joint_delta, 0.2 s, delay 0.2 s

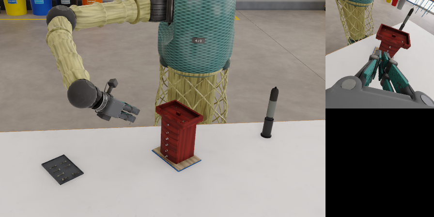R joints 95 44 72 73 -32 -97 -110, 765 -244 239, -58 56 -59, 70 71 -2, 6. Torso joints 660. Base. Camera 1823 -93 854, -87 -4 -49, -6 100 3

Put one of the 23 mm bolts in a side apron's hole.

R452450534483657487537494 T491 B500500500
